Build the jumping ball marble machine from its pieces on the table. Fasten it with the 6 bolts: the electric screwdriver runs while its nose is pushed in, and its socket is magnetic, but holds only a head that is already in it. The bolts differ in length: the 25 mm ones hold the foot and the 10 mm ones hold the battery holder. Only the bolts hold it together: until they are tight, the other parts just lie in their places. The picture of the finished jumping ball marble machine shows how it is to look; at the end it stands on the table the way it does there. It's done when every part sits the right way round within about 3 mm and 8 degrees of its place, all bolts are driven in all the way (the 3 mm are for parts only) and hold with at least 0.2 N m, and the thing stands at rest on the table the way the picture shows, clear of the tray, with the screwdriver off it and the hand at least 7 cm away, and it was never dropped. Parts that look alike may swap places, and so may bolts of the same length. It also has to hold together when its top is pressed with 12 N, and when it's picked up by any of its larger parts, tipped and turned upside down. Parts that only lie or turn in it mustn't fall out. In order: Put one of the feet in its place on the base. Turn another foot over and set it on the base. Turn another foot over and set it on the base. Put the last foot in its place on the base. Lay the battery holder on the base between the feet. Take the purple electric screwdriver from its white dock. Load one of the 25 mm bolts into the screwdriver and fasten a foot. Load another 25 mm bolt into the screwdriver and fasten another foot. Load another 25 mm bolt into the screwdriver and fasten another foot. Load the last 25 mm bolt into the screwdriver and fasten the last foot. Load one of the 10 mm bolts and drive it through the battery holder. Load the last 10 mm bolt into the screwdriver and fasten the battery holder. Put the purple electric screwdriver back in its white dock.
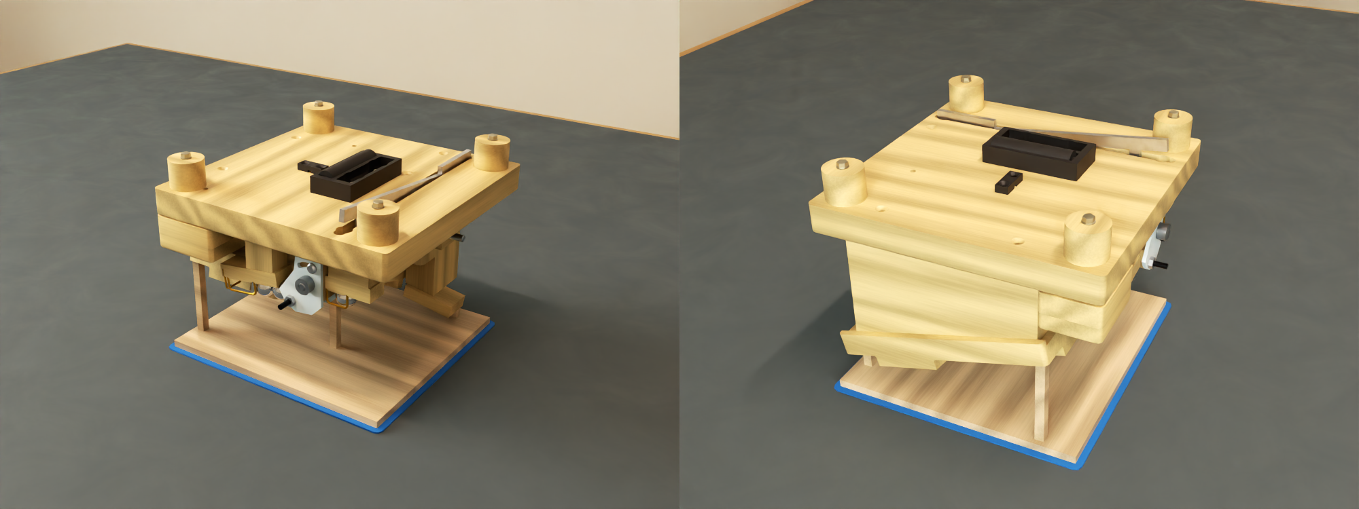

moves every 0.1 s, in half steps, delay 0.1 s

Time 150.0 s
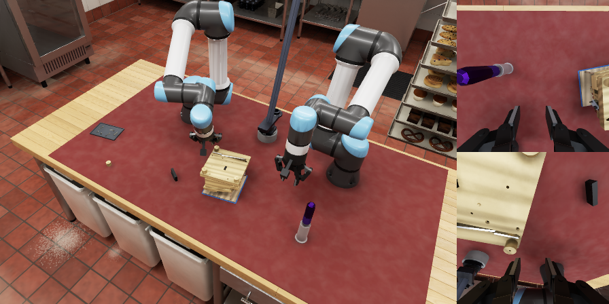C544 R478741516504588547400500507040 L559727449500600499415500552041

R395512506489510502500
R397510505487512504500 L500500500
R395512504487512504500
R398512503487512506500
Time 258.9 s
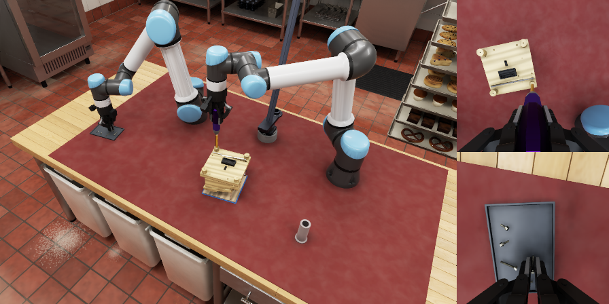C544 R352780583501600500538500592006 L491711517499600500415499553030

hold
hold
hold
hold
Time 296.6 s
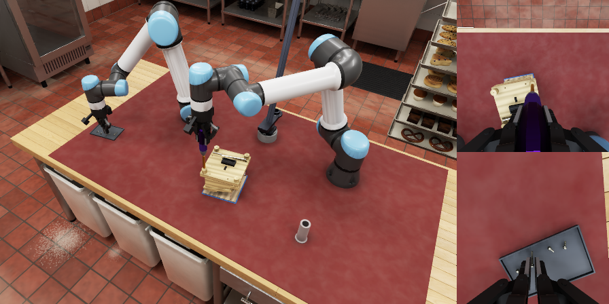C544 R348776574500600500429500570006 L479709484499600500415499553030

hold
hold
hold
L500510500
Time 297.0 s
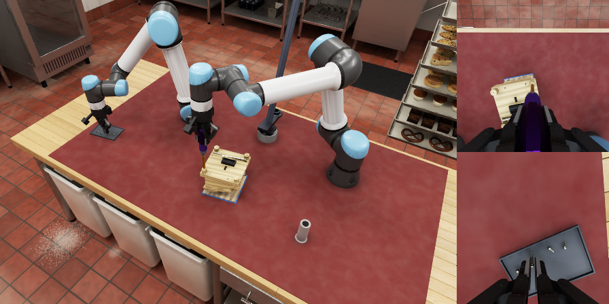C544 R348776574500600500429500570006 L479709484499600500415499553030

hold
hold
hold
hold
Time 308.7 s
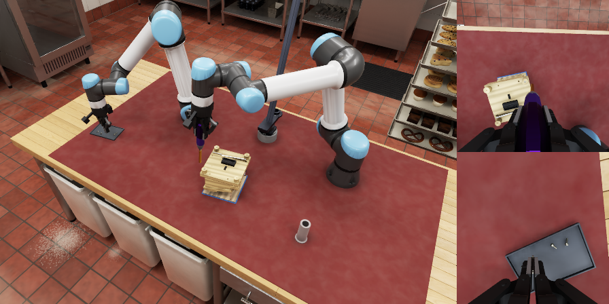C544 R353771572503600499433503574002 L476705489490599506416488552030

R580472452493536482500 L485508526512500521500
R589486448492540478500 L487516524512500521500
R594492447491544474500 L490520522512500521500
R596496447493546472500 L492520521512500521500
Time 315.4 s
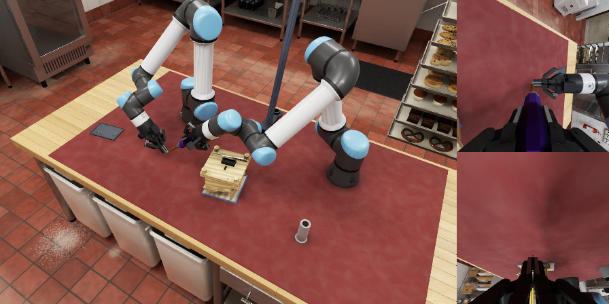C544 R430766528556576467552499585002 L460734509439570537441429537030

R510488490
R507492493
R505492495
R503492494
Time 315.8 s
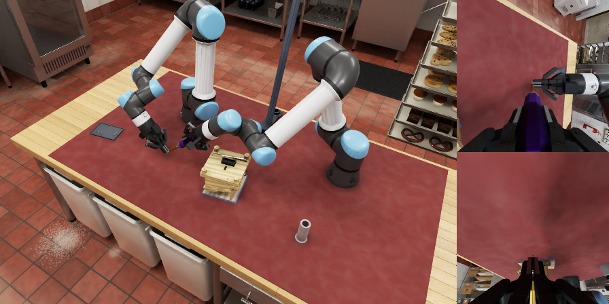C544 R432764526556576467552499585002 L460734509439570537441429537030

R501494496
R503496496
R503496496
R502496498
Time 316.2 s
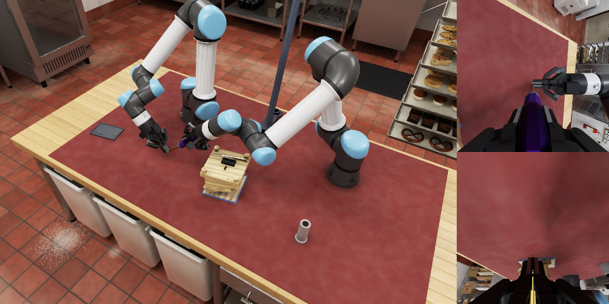C544 R433763525556576467552499585002 L460734509439570537441429537030

R502496498
R503496496
R502498498
R502500500 L500500502
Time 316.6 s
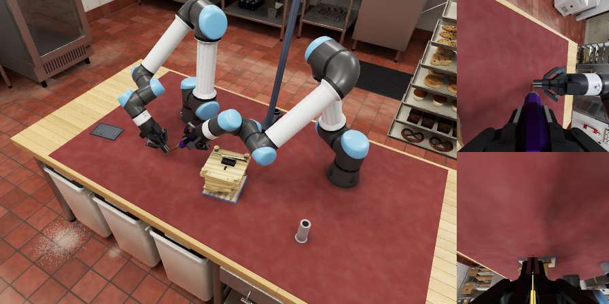C544 R433762525556576467552499585002 L461733509439570537440429537030

R502500502
hold
R500498502
R498498500
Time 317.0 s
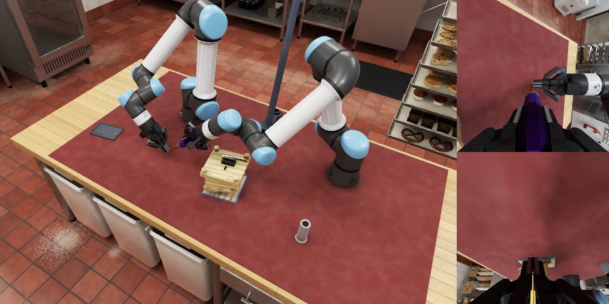C544 R433762525556576467552499585002 L461733509439570537441429537030

R498498498
R501500496
R502498498
R504498501
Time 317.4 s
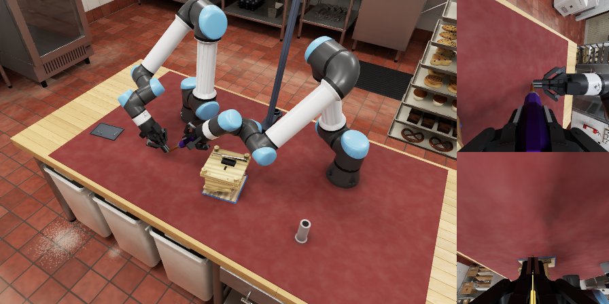C544 R433762525556576467552499585002 L461734509439570537441429537030

R506494499
R507492495
R507492495
R507494497
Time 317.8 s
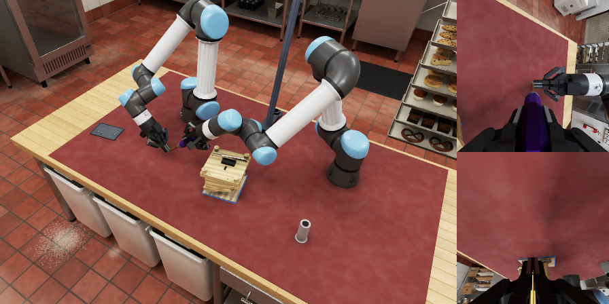C544 R434761525555577467552499585002 L461733509439570537441429537030

hold
hold
R500498498
R500500500
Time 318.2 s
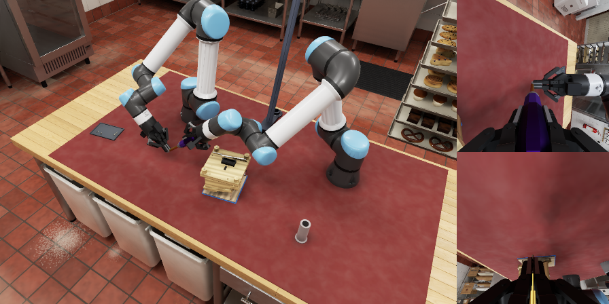C544 R434761525555577467552499585002 L461733509439570537441428537030

hold
hold
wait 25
R502500498498500500514
R502500498498500500506
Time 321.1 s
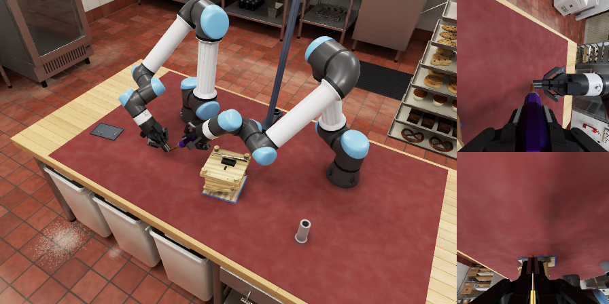C544 R434761525555577467552499585002 L461733509439570537441428537030

hold
hold
hold
R488490508502502500500 L509486494
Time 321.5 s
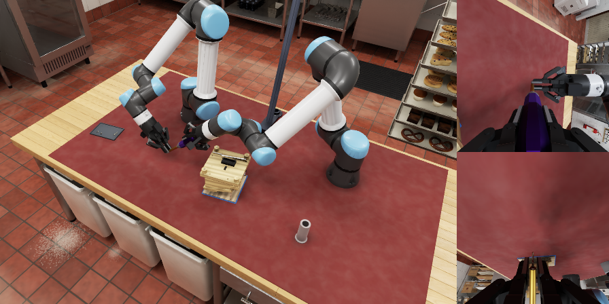C544 R434761525555576466552500585012 L460734509439570537441429537030

R472476517504504499500 L523470486
R448474535510510500500 L532444482498500498500
R427486551520518502496 L532422480496500491500
R413496561527526505500 L534410484490500486500
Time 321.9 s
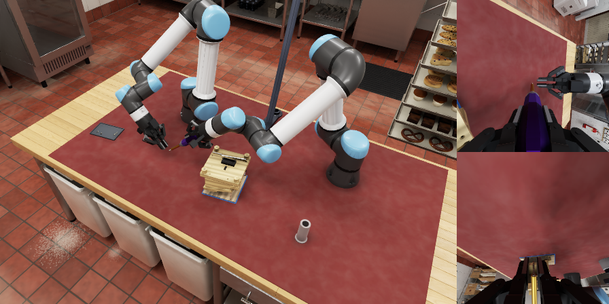C544 R426757530553578467557495582012 L465726506440571537440429537030

R410502564531532506500 L536412493489500484500
R409506562533538506500 L549428499487500481500
R409510560537544509500 L565446502486500477500
R409510560537548511500 L573460502486500477500
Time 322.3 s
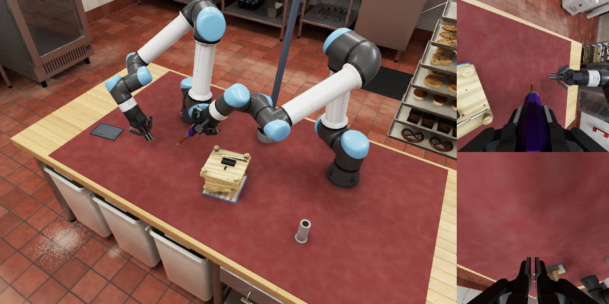C544 R409757542544585473573483566006 L473710505448579532433439542030

R411508562536550513500 L571466500486500475500
R412508565534550515500 L569470501485500475500
R410508564531552516500 L567470503485500475500
R406508565529552518500 L567472503485500473500
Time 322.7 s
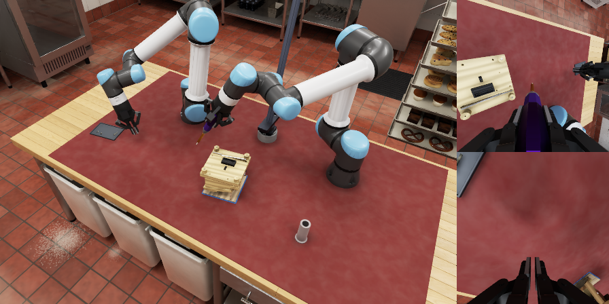C544 R390759555529594482593477530006 L488703505462590523424456547030

R406510567527552519500 L565476502485500473500
R408518566523548519500 L567478501485500475500
R410526564519544518500 L569478499485500475500
R429544553515538517500 L568482497486500477500
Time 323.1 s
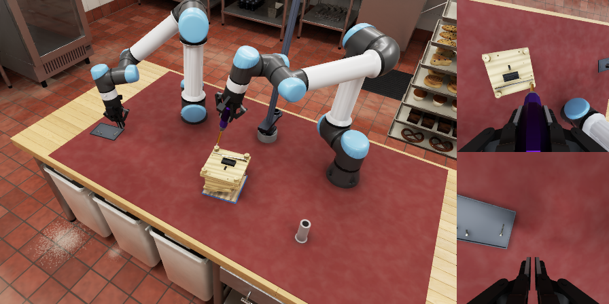C544 R370761569513599493599487490006 L502698506480597512417476551030

R452562540511530514500 L570488495488500479500
R473566521508520512500 L570498495489500482500
R490558508505510507500 L568510495493500484500
R498534502503504505500 L548522495494500491500
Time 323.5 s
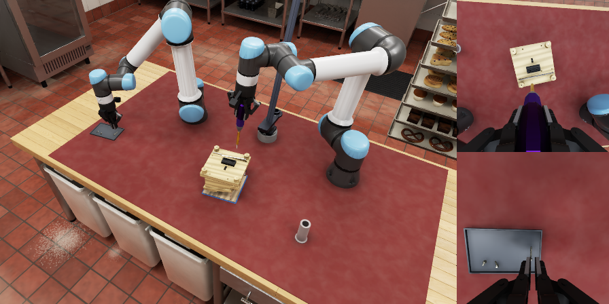C544 R359773578503600499595497468006 L517696505494600504415493552030

R502516500 L525528497497500495500
L508522500
L502510500
L500500500
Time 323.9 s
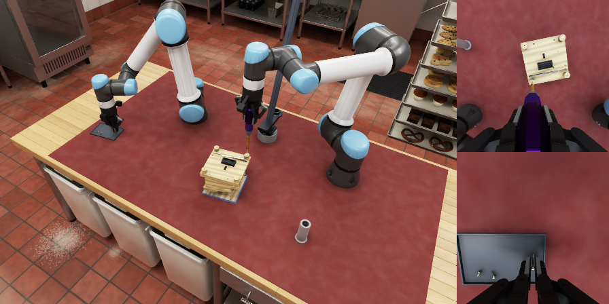C544 R359777578501600500594499466006 L524701504499600501415498552030

hold
hold
hold
hold
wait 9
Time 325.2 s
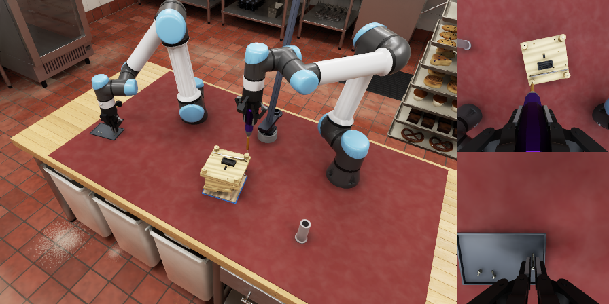C544 R359777578501600500594499466006 L524701504498600501415498552030

hold
hold
hold
hold
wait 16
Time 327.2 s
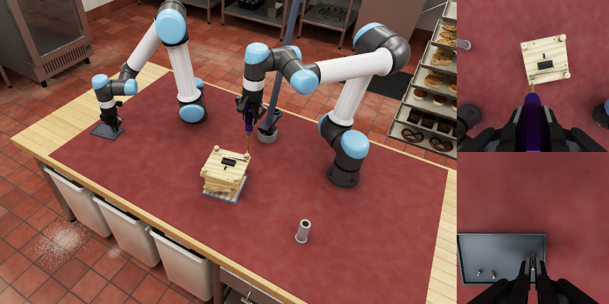C544 R359777578501600500594499466006 L524701504498600501415498552030

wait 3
L500500500
L500504500
L500506502
L500504502
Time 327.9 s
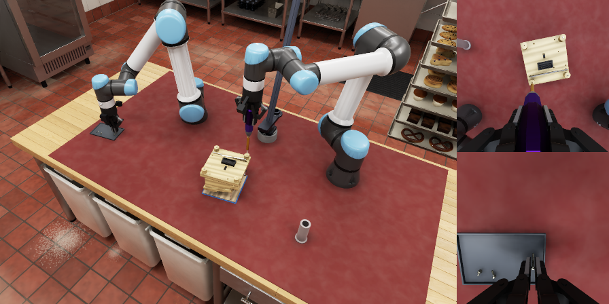C544 R359777578501600500594499466006 L524702504498600501415498552030

hold
hold
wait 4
L500502500
L500504500
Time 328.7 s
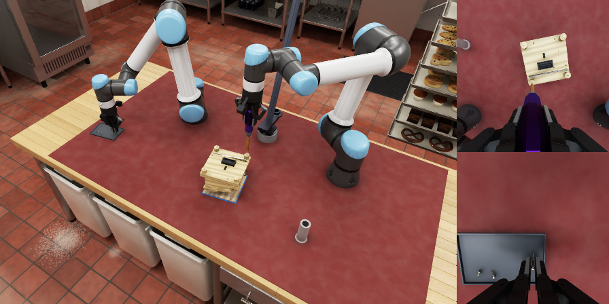C544 R359777578501600500594499466006 L524703504498600501415498552030

L500504500
L500504500
L500504500
L500498500
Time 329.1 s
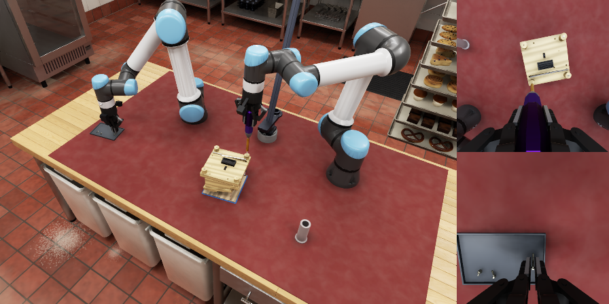C544 R359777578501600500594499466006 L524704504498600501415498552030

hold
hold
hold
hold
hold
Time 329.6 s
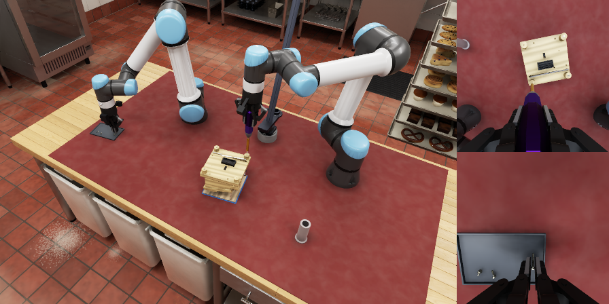C544 R359777578501600500594499466006 L524704504498600501415498552030

hold
L500496500
L500492500
L500492500
L500494500
hold
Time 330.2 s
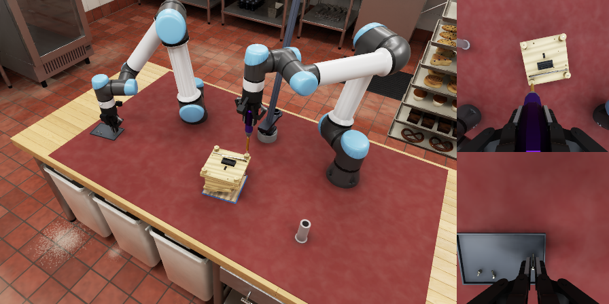C544 R359777578501600500594499466006 L524703504498600501415498552030

hold
hold
hold
hold
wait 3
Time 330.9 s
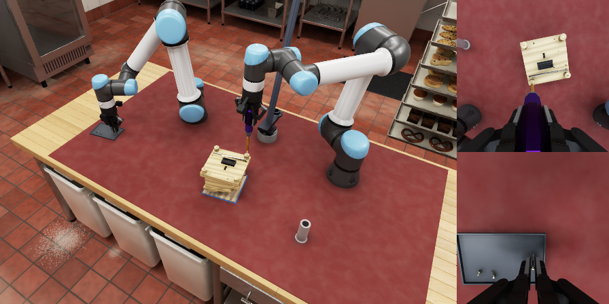C544 R359777578501600500594499466006 L524702504498600501415498552030

hold
hold
hold
hold
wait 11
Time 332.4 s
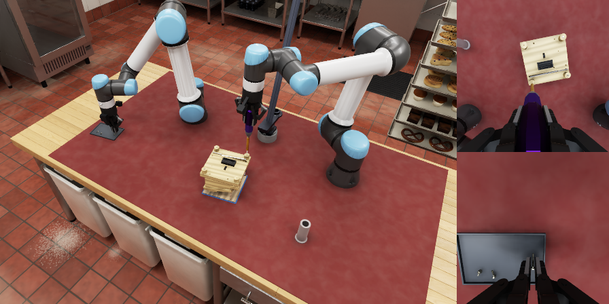C544 R359777578501600500594499466006 L524702504498600501415498552030

hold
hold
hold
hold
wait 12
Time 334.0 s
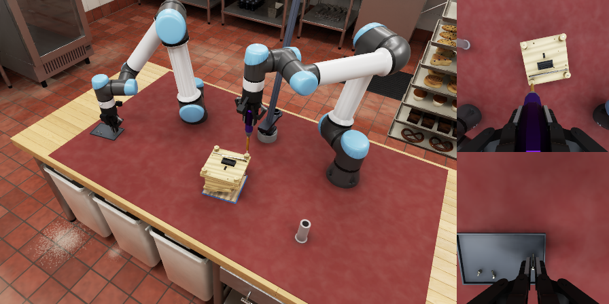C544 R359777578501600500594499466006 L524702504498600501415498552030

hold
hold
hold
hold
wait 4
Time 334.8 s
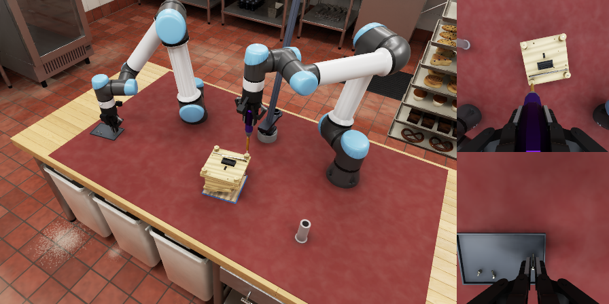C544 R359777578501600500594499466006 L524702504498600501415498552030

hold
L500500500
hold
L500500500
hold
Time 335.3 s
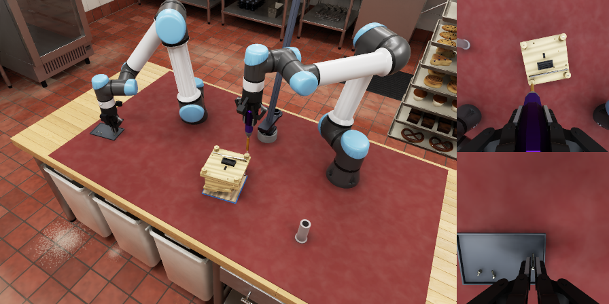C544 R359777578501600500594499466006 L524703504498600501415498552030

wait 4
L500500500
L500502500
L500504500
L500504500
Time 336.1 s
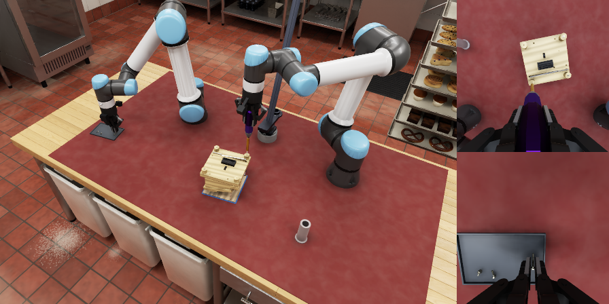C544 R359777578501600500594499466006 L524703504498600501415498552030

L500504500
L500504500
L500504500
L500504500
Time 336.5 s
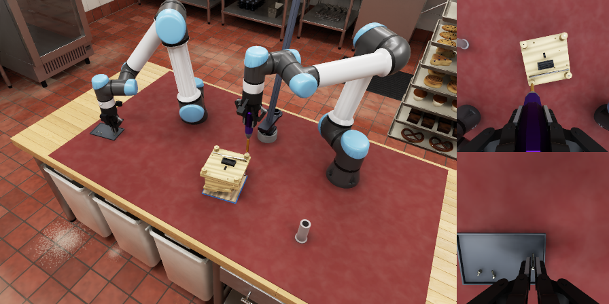C544 R359777578501600500594499466006 L524705504498600501415498552030

L500504500
L500504498
L500504498
L500504498
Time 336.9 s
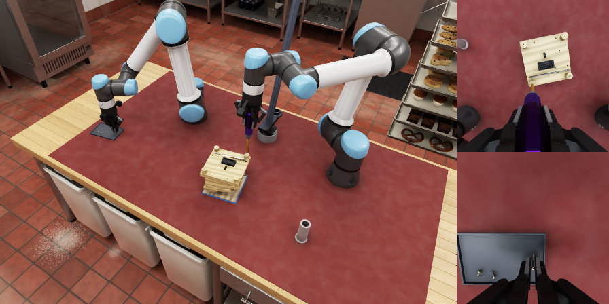C544 R359777578501600500594499466006 L524706504498600501415498552030

L500504500
L500504500
L500504500
L500504500
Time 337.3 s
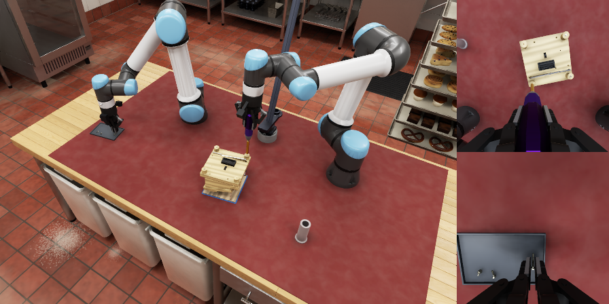C544 R359777578501600500594499466006 L524707504498600501415498552030

L500504500
L500504500
L500504500
L500498500
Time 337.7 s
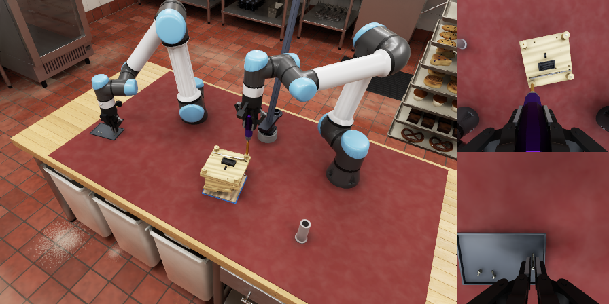C544 R359777578501600500594499466006 L524708504498600501415498552030

hold
hold
hold
hold
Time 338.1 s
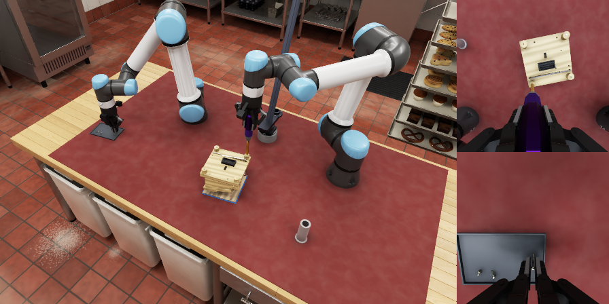C544 R359777578501600500594499466006 L524708504498600501415498552030

hold
hold
hold
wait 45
L500502500
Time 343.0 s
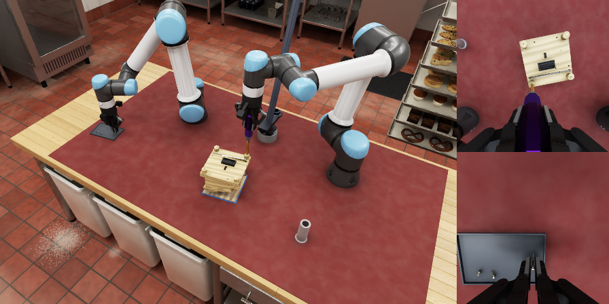C544 R359777578501600500594499466006 L524708504498600501415498552030

L500510500
L500516500
hold
hold
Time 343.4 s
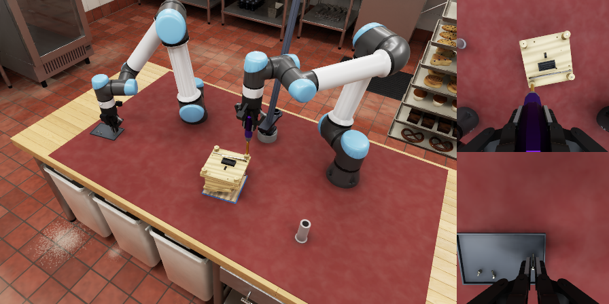C544 R359777578501600500594499466006 L524709504498600501415498552030

hold
hold
hold
hold
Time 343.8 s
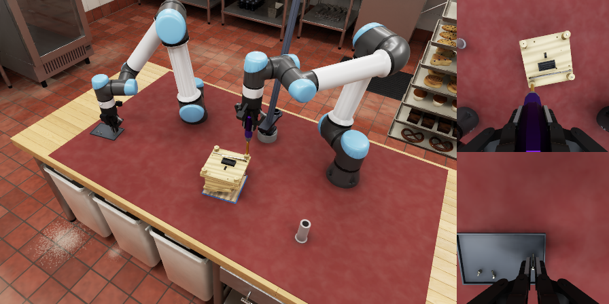C544 R359777578501600500594499466006 L524709504498600501415498552030

hold
hold
hold
hold
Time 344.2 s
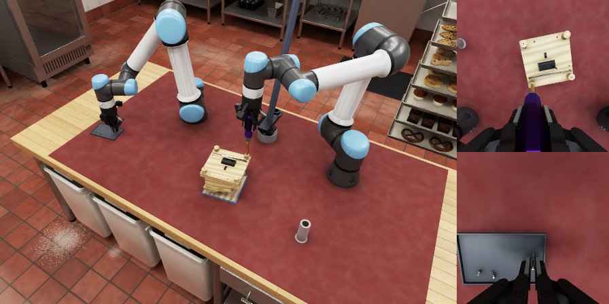C544 R359777578501600500594499466006 L524709504498600501415498552030

L500510500
hold
L500508500
hold
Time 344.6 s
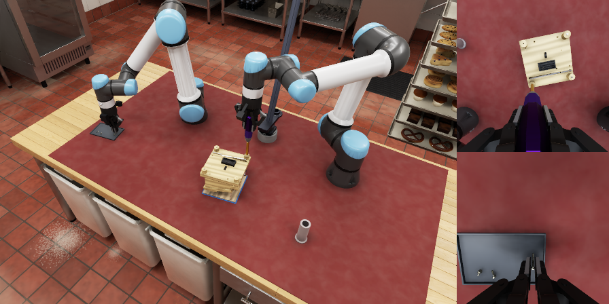C544 R359777578501600500594499466006 L524709504499600501415498552030

hold
hold
hold
hold
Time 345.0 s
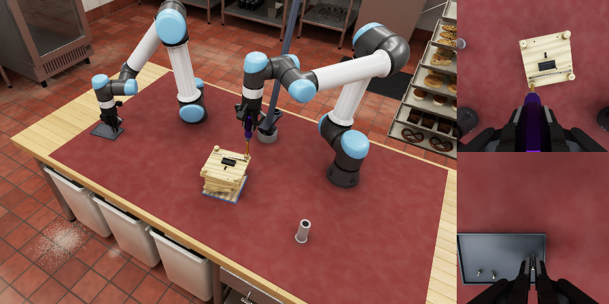C544 R359777578501600500594499466006 L524709504499600501415498552030

hold
hold
hold
hold
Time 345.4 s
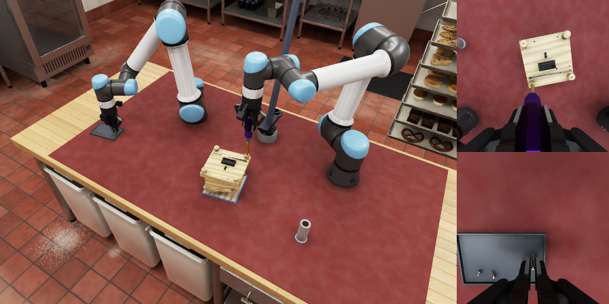C544 R359777578501600500594499466006 L524710504499600501415498552030

R500502500 L500508500
R498506498
R499506496
hold
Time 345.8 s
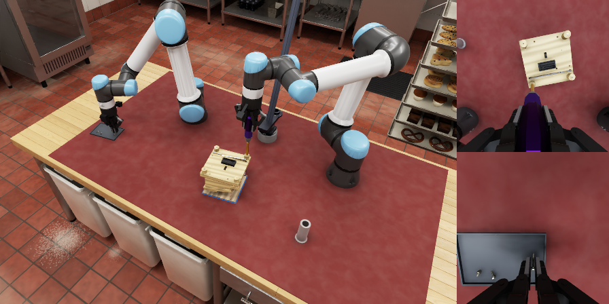C544 R359778577501600500594499466006 L524710504499600501415498552030

L500508500
R500500500
hold
L500508500
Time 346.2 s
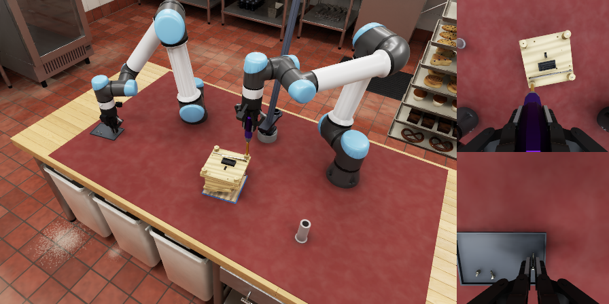C544 R359778577501600500594499466006 L524710504499600501415498552030

hold
hold
R500504500
R500506500
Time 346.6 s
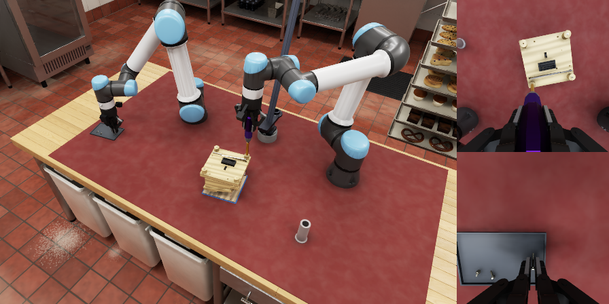C544 R359778577501600500594499466006 L524710504499600501415498552030

R500506500 L500508500
R500504500
R500504500
R500504500
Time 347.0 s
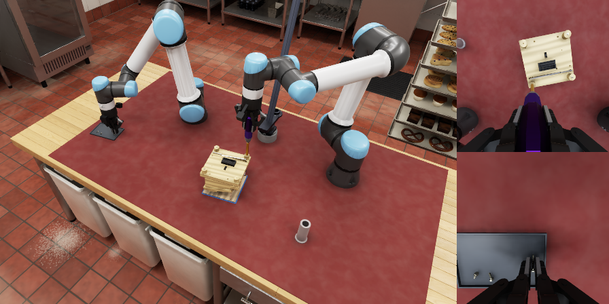C544 R359779577501600500594499466006 L524710504499600501415498552030

R500506500 L500508500
R500506500
R500506500
R500500500
